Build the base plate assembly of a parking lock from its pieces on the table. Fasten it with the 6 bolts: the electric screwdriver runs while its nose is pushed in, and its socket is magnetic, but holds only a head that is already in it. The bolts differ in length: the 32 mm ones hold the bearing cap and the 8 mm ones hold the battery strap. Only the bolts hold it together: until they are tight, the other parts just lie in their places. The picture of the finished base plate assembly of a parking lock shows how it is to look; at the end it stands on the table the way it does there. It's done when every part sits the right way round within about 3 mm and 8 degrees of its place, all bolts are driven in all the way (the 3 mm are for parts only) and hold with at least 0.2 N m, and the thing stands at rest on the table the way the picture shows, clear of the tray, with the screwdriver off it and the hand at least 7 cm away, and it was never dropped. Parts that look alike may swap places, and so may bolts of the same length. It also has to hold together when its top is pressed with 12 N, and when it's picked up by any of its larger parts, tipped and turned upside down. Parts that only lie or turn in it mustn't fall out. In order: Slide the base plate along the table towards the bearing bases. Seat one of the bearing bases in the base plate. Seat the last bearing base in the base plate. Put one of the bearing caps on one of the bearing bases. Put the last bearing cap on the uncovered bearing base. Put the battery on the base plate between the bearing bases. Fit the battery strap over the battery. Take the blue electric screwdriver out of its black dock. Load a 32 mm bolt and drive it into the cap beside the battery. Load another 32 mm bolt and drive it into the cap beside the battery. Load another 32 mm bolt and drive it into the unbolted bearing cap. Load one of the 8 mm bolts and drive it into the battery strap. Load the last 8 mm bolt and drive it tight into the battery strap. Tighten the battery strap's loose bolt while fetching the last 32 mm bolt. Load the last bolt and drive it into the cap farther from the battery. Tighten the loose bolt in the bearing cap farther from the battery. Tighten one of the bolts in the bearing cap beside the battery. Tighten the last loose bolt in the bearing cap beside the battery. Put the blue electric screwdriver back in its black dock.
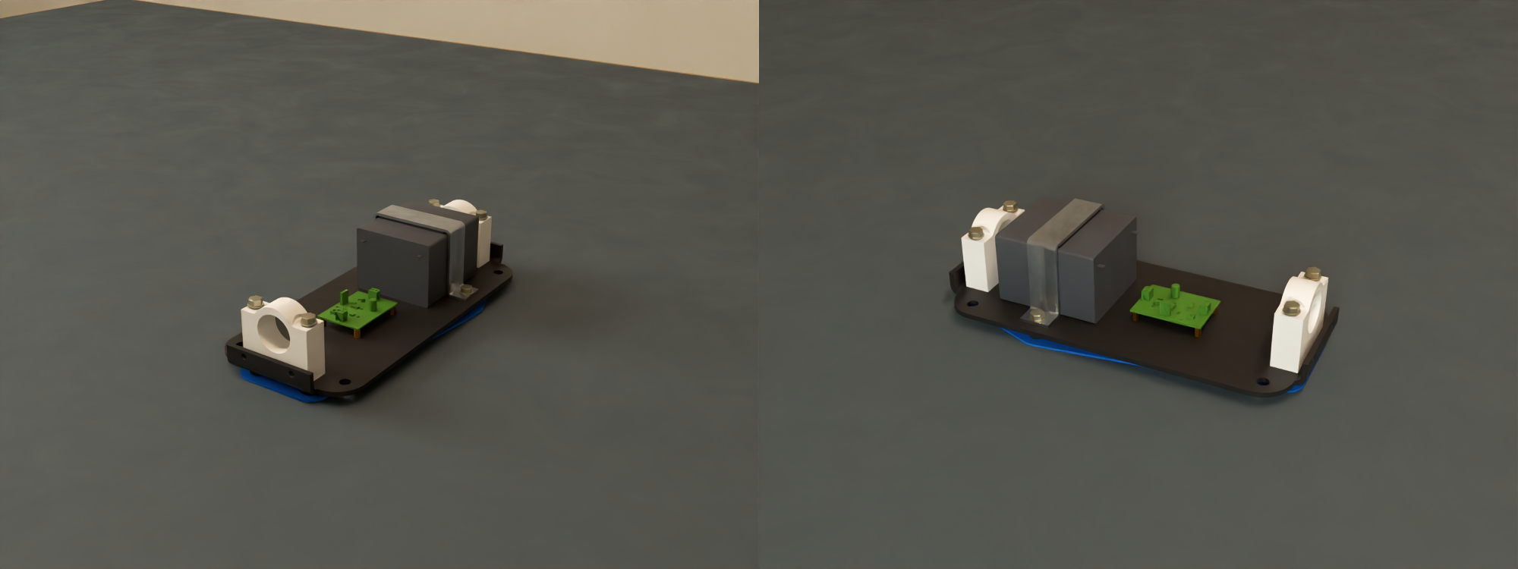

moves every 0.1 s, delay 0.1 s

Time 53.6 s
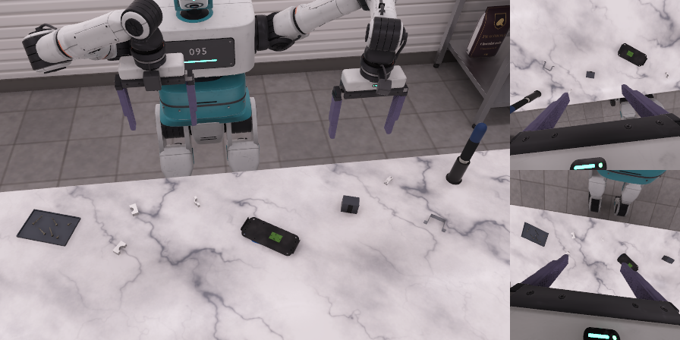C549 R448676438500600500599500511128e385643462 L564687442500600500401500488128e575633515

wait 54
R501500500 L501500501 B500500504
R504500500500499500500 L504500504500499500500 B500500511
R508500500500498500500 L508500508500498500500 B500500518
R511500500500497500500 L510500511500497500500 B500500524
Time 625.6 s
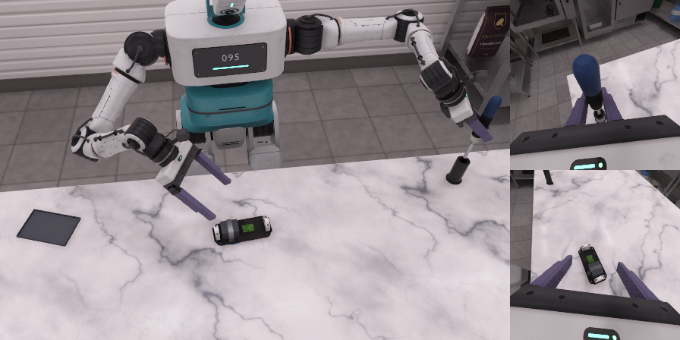C549 R478731425568571480471500404109e382728472 L664716471573568492489499401031e616680551

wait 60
L500501500
L500504500
L500509500500500499500
L499514500
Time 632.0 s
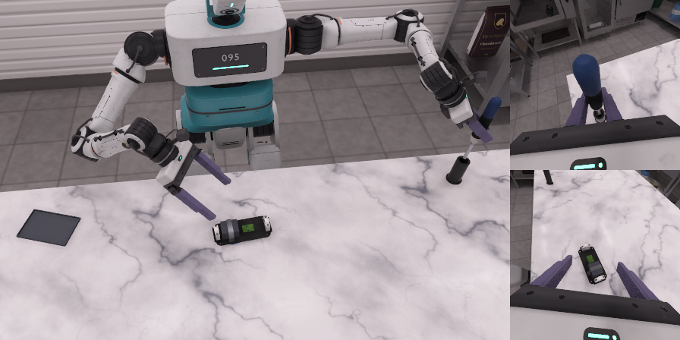C549 R478731425568571480471500404109e382727472 L664717471573568492489499401031e616680551

L499520500
L500525500
L500528500
L500528500
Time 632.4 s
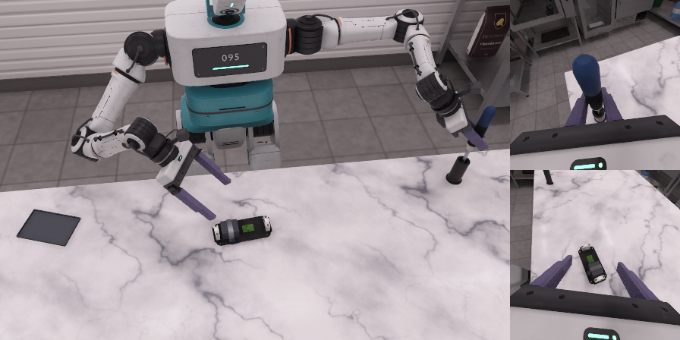C549 R478731425568571480471500404109e382727472 L664726471573568492489499401031e616680551

L499524500
L499518500
L499512500
L499508501
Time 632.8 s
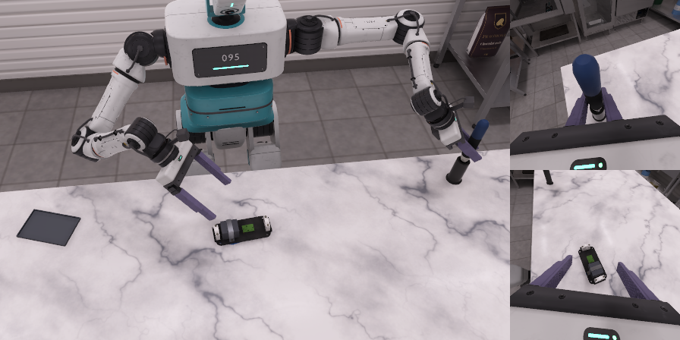C549 R478731425568571480471500404109e382727472 L664737471573567492489499401031e616681551

L499504501
L500501500
L499500500
L499500500
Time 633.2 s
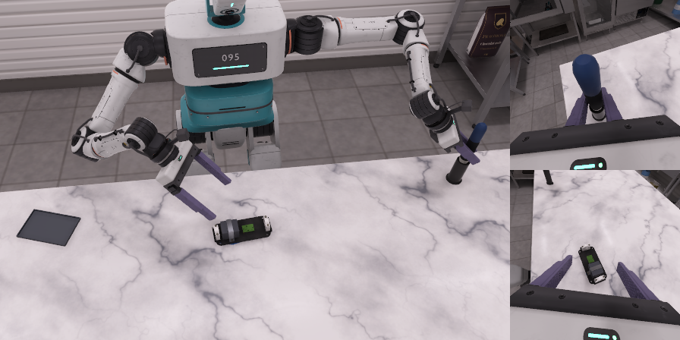C549 R478731425568571480471500404109e382727472 L664739471573568492489499401031e616681550

hold
hold
hold
L499500500500500500531
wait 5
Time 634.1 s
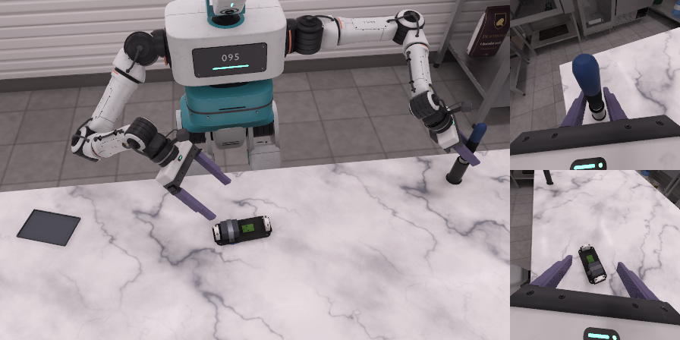C549 R478731425568571480471500404109e382728472 L664740471573567491489499401061e616681550

hold
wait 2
L499500500
L496499500
L488496501
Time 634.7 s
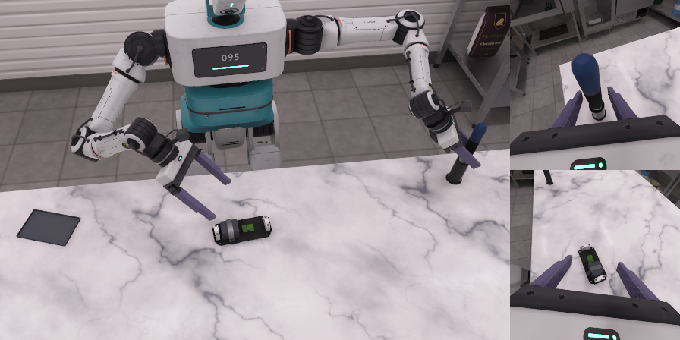C549 R478731425568571480471500404109e382728472 L664739471573567492489499401062e616681550

L480493502
L472490503
L468488503
L468489503
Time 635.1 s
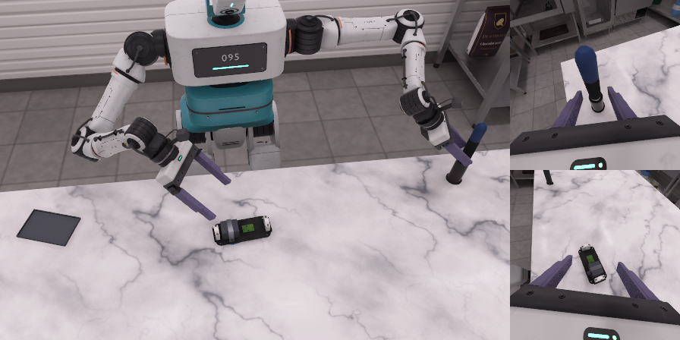C549 R478731425568571480471500404109e382727472 L655737472573567491489499401062e616680551

L472491503
L481494502
L490497501
L496499500
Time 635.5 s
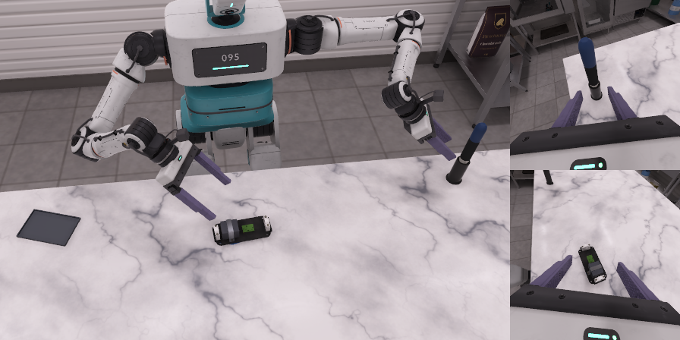C549 R478731425568571480471500404109e382727472 L643732473573567491489499401062e617680550

hold
hold
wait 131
L499500499
L496500496501502501500
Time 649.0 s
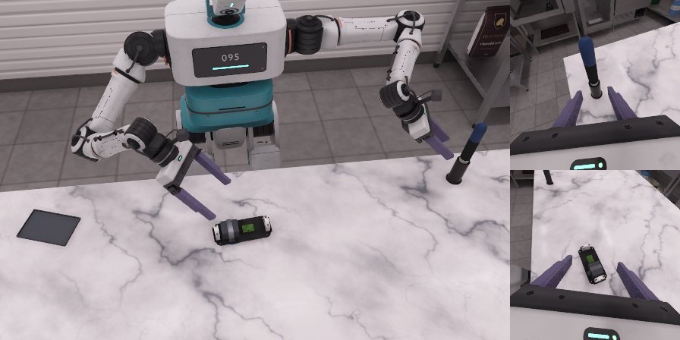C549 R478731425568571480471500404109e382727472 L642732473573567492489499401062e617680550

L491500490501504503500
L483501480501507505500
L475502472502511506500
L469501467502514507500
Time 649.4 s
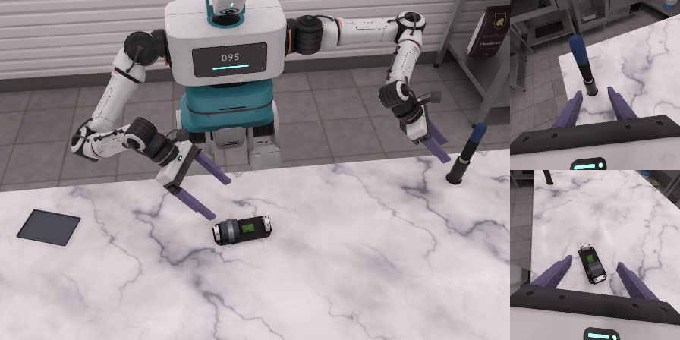C549 R478731425568571480471500404109e382727472 L637733467569571487481500402062e617680544

L466500464501515508500
L466501463501515508500
L466502463501516507500
L464501463500517506500
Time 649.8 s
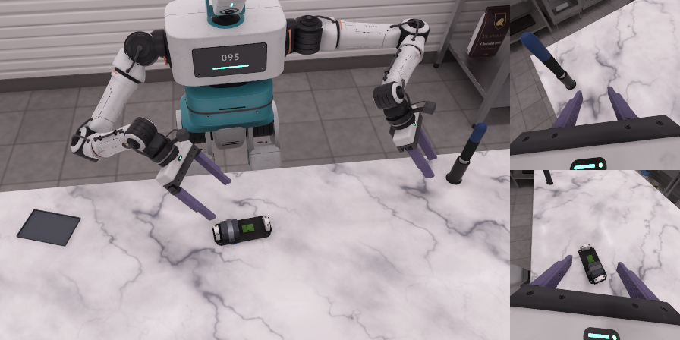C549 R478731425568571480471500404109e382727472 L624733453557578476462499407062e617680537

L462502465499517506500
L460503469498518506500
L458503473497519506500e499498490
L457502475496520505500
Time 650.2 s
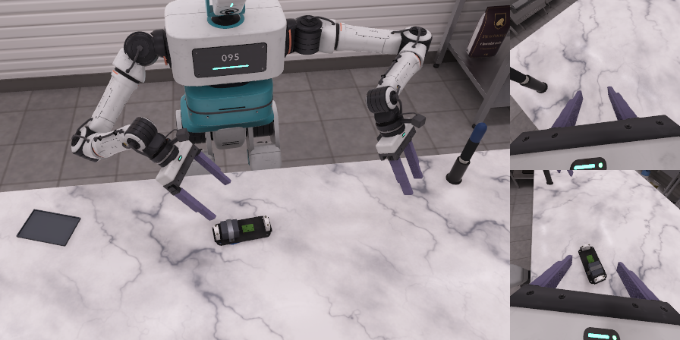C549 R478731425568571480471500404109e382727472 L605734436540583461437494423062e616681527

L456501476495520504500
L456502477494520503500
L455501477493520503500
L456501476493519502500e498501490
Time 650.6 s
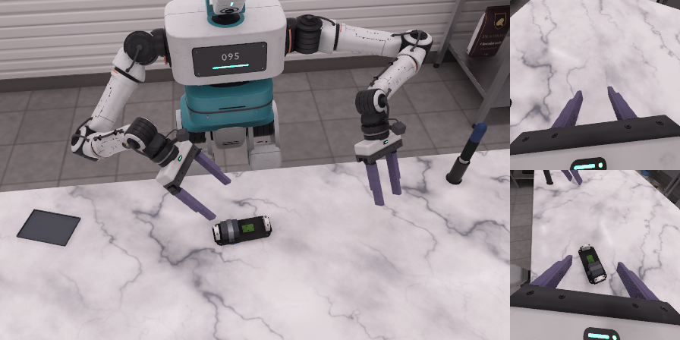C549 R478731425568571480471500404109e382727472 L585735426521581445417485446062e616682523

Re500501499 L457501476492519501500
L456503476490519501500e497505488
R500500500 L455504476490518500500
L456500476488517499500
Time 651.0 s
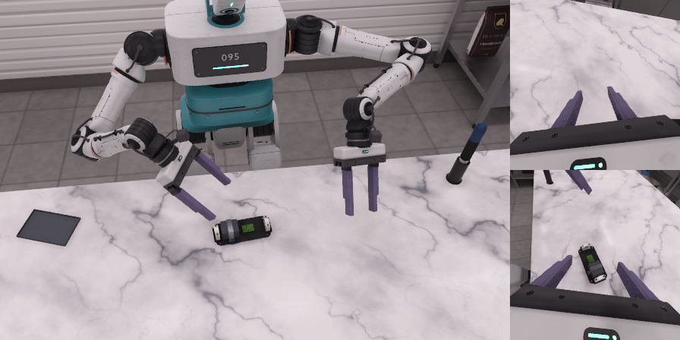C549 R478731425568571480471500404109e382728472 L568736416504574433407479471062e614684518

L455502478488517499500
L455502481487517498500
L453503485486516498500
L451503489485515497500e491517485
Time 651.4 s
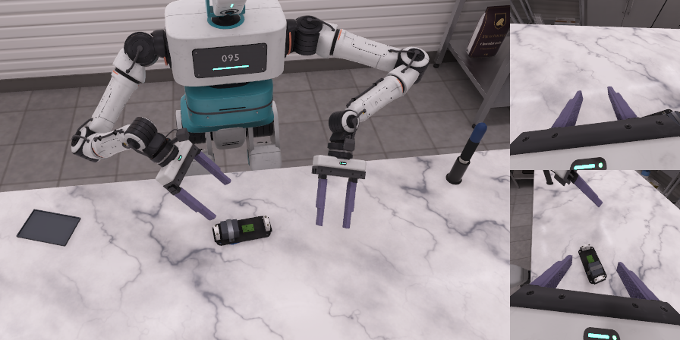C549 R478731425568571480471500404109e382728472 L546737406485559421402480504062e610690508

L450502493484515497500
L450502497483514496500
L452502498483512496500e486530487
L457501497484510497500
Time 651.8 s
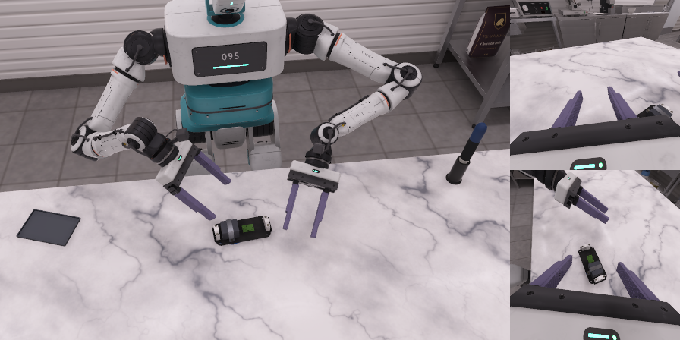C549 R478731425568571480471500404109e382727472 L524738403469541414405489529062e605701502

L466500497486508497500
L479499498491505498500
L489500500495502499500
L496500500
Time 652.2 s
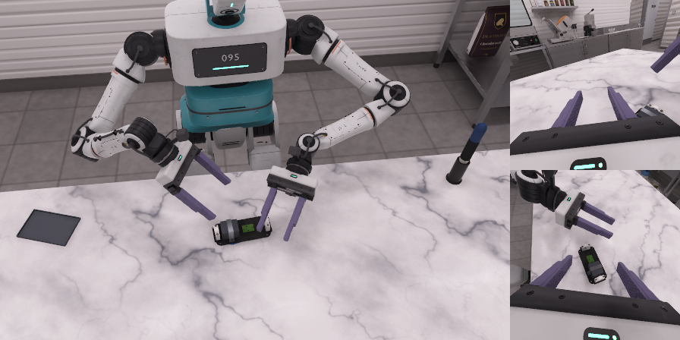C549 R478731425568571480471500404109e382727472 L511738402462527412408499539062e600709499

hold
hold
hold
hold
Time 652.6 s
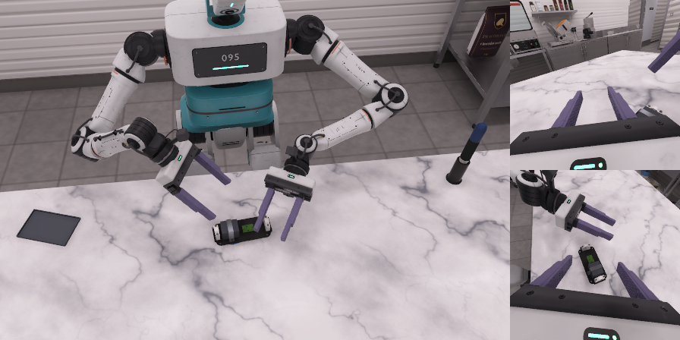C549 R478731425568571480471500404109e382727472 L510738402462526411408499539062e600709499

hold
hold
hold
hold
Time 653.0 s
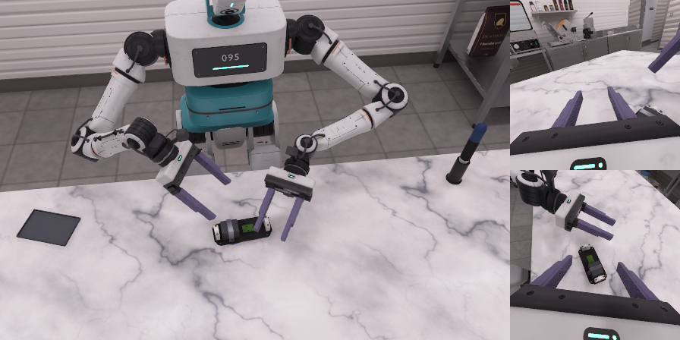C549 R478731425568571480471500404109e382727472 L510738402462526411408499539062e600709499

hold
hold
hold
hold
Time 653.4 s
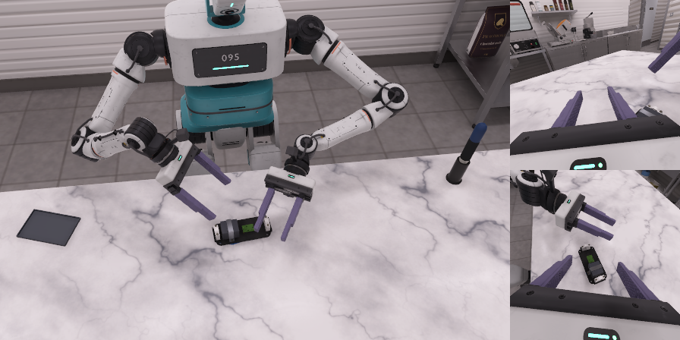C549 R478731425568571480471500404109e382727472 L510738402462526411408499539062e600709499

done
